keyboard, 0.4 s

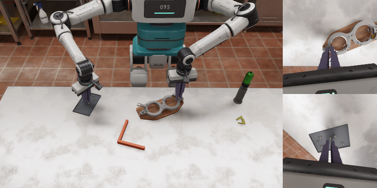R -285 951 817, -15 98 14, -67 0 -74, 8. L 196 912 813, 0 100 0, -99 0 -15, 6. Base. Camera 984, 0 74 67, 100 0 0

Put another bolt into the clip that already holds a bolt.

R> f2 L> d1 f1 s1 x2
